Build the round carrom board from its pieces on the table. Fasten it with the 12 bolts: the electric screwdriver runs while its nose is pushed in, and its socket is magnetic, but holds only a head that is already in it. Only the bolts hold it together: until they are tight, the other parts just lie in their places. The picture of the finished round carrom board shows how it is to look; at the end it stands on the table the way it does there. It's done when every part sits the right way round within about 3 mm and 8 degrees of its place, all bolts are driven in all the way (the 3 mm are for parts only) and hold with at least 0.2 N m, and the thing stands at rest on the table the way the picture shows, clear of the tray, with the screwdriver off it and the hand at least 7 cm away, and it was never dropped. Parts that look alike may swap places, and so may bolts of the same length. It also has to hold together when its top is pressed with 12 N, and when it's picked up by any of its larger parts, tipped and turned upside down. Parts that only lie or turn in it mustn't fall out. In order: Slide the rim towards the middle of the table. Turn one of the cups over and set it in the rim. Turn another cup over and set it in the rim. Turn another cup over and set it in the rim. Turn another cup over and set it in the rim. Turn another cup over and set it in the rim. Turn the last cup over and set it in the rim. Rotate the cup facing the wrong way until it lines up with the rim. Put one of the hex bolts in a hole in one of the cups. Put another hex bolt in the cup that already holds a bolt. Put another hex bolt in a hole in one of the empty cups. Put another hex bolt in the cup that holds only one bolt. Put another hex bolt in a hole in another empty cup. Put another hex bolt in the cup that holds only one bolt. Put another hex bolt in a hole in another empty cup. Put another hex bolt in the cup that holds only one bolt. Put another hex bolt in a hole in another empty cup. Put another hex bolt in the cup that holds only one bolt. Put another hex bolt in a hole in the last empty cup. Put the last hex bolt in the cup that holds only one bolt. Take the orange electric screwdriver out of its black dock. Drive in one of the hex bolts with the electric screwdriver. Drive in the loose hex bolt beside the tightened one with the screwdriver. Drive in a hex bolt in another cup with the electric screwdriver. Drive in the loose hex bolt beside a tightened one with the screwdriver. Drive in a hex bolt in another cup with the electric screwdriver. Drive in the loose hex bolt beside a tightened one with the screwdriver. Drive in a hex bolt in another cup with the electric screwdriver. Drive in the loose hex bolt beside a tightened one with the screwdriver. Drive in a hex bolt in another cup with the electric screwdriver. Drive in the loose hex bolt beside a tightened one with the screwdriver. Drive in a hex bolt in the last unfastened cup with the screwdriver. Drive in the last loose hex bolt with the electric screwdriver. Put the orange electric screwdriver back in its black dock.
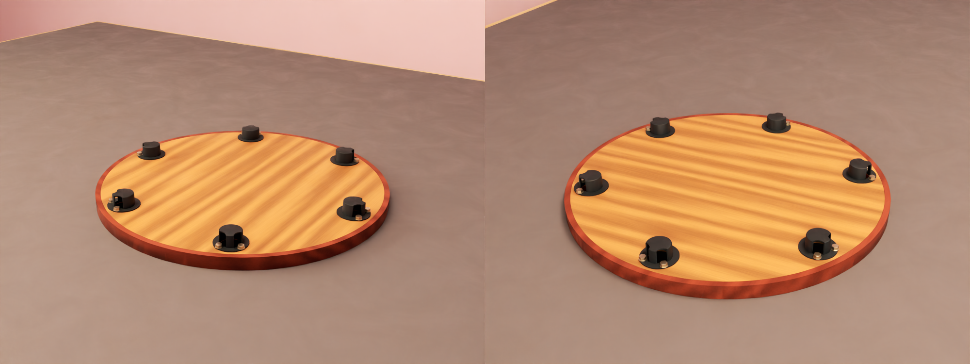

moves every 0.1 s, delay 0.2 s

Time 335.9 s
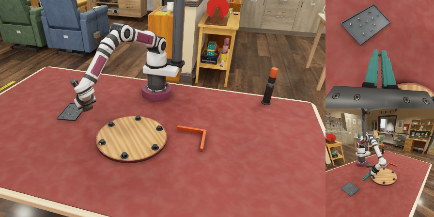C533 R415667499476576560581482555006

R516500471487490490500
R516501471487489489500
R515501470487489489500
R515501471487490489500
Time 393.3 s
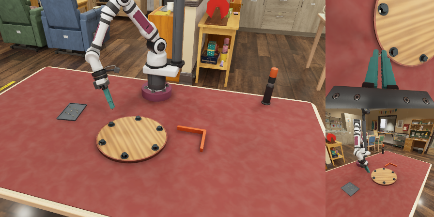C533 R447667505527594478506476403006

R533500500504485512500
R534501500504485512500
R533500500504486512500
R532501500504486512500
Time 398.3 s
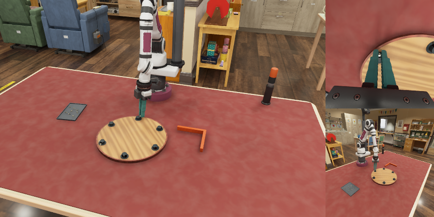C533 R477678504491600497555502416006

R500501500
hold
R500501500
hold
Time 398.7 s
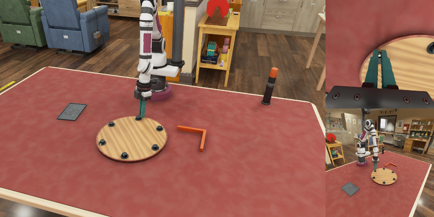C533 R477678504491600497555502416006

R499500499
hold
hold
hold
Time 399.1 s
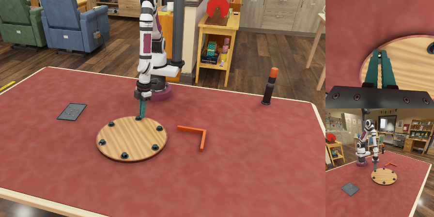C533 R477678504491600497555502416006

R500501500
hold
R500501500
R500501500
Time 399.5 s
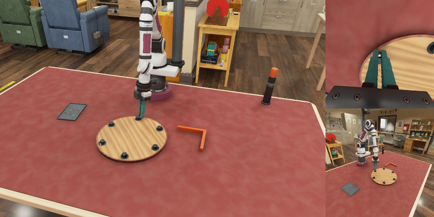C533 R477679504491600497555502416006

hold
hold
hold
hold
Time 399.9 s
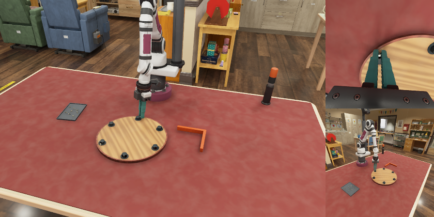C533 R477679504491600497555502416006

hold
hold
hold
hold
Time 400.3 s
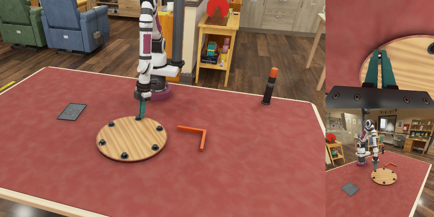C533 R477679504491600497555502416006

hold
hold
hold
hold
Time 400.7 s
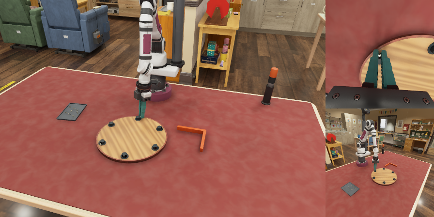C533 R477679504491600497555502416006

hold
hold
hold
R501501501
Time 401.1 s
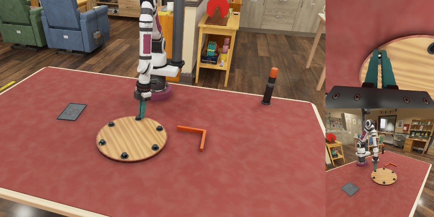C533 R477679504491600497555502416006

hold
R500501500
R498501500
hold
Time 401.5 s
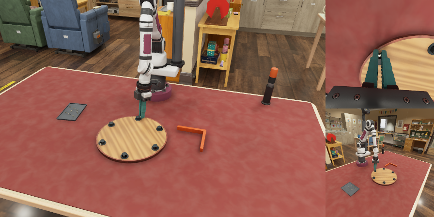C533 R477679504491600497555502416006

R499500499
R500501499
R501500499
hold
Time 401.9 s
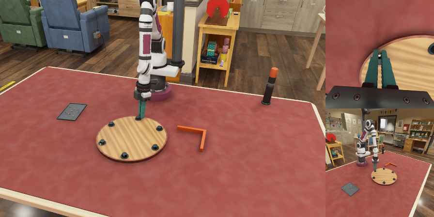C533 R477679504491600497555502416006

R501501499
R500501500
hold
hold
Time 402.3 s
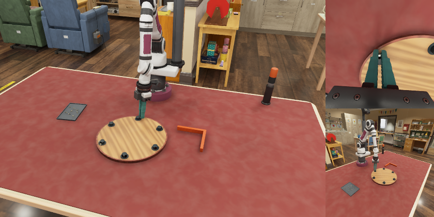C533 R477679504491600497555503416006

hold
hold
hold
hold
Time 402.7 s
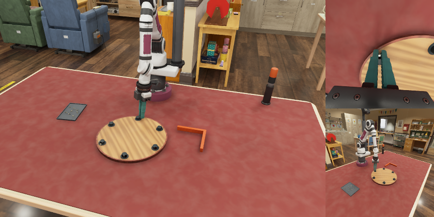C533 R477679504491600497555503416006

hold
R500501500500500500514
R500501500500500500506
hold
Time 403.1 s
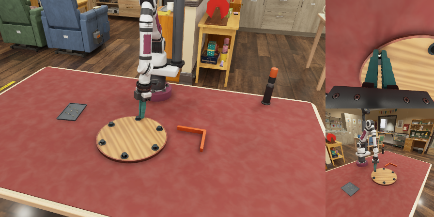C533 R477679504491600497555503416006

hold
hold
hold
hold
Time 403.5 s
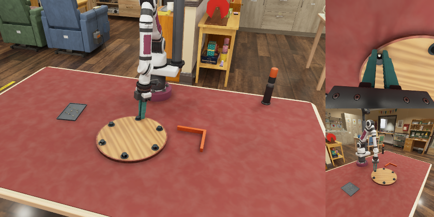C533 R477680504491600497555503416012

hold
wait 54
R500500500500500500503
R501497500
R502493500
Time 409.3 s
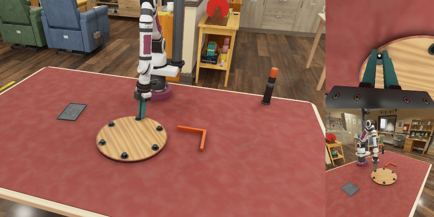C533 R477680504491600497555503416012

R501484501500500499496
R500476502
R495472502499503497500
R489473502498506494507
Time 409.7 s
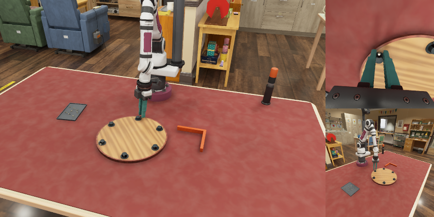C533 R477675504492600497555502416015

R482481502497510491500
R477490503497513489500
R474496504497514488500
R474498504496515488500
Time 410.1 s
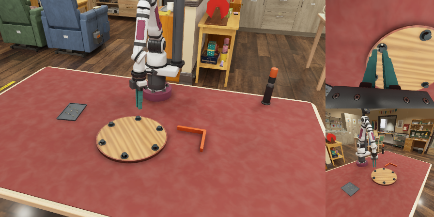C533 R472665505501600493545494411011

R474499504496515488500
R473500503496515488500
R473501503496515488500
R474501503496515488500
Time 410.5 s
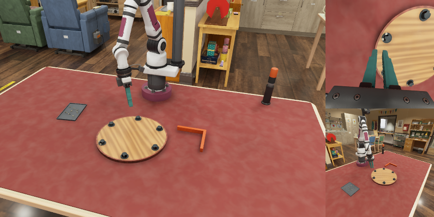C533 R462664507517597485524481405011

R473500504496515488500
R472499504496515488500
R472499504496515488500
R473499504496515488500
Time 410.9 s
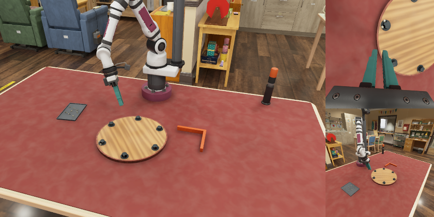C533 R451664508530592474499473404011

R473500503496515488500
R473501503496514488500
R473501503496515488500
R472500504495515488500
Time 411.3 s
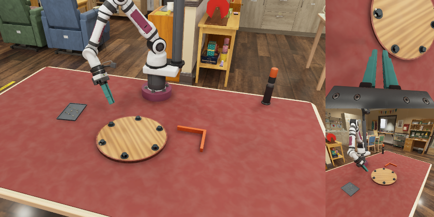C533 R440664510539583460473469409011

R473499503495515488500
R473499502495515488500
R473499502496515488500
R473500502496515488500
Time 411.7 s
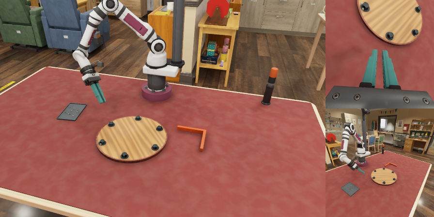C533 R428664512544572446449470419011

R473500502496515488500
R472500503495515488500
R472500504495515488500
R473501504495515487500
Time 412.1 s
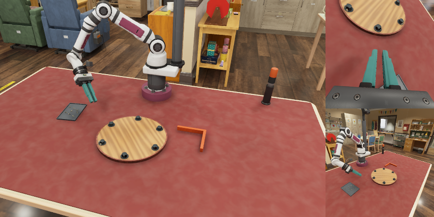C533 R417664513543560433429477434011

R474504504496515487500
R473508504496515488500
R474516503496515489500
R475524503496514489500
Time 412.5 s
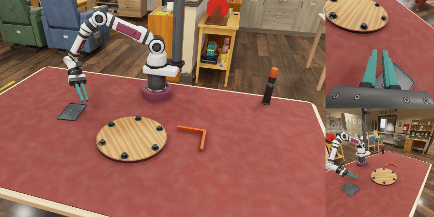C533 R406665515538548421413488452011

R481528502497511491500
R488526501498508494500
R494520500
R497514500500502500500
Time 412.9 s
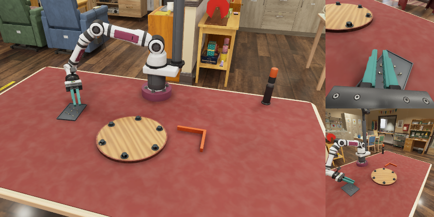C533 R397674517530538412406499467011

R499508500
hold
hold
hold
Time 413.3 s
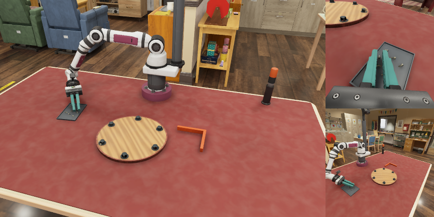C533 R396679517528537411405500470011

hold
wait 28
R500501500
R500502500
R500503500
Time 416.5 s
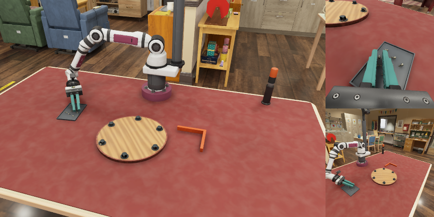C533 R396679517528537411405500470011

R500504500
R500504500
R500503500
R500502500
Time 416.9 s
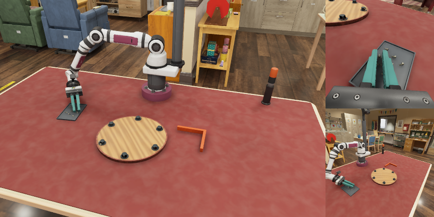C533 R396681517528537411405499470011

hold
R500501499
R500501499500500500489
hold
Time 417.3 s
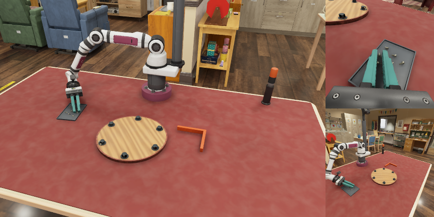C533 R396681517528537411405500470011

hold
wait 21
R500500500
R500497500
R501492499501500500500
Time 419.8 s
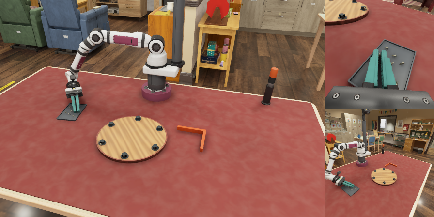C533 R396681517528537411405500470006

R504484495502500500500
R509476489504500501500
R518473480508500502500
R526475472512500502500
